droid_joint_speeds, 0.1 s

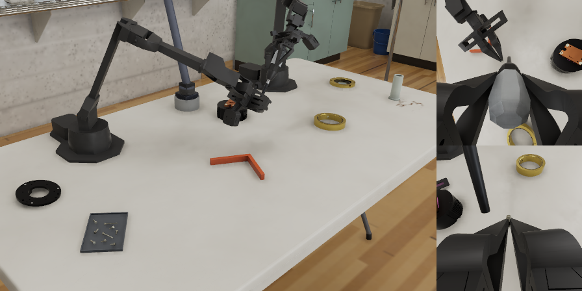R joints 41 25 89 52 45 98, 398 -20 113, -2 73 -68, 100 3 0, 2. L joints 43 9 81 25 66 -86, 365 81 245, 3 -56 -83, -83 44 -33, 33. Camera 1310 -1138 703, -63 63 -45, 70 71 2

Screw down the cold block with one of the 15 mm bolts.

[0.01, -0.02, 0.05, 0.00, -0.02, 0.00, 1.00, 0.00, 0.00, 0.00, 0.00, 0.00, 0.00, 0.56]
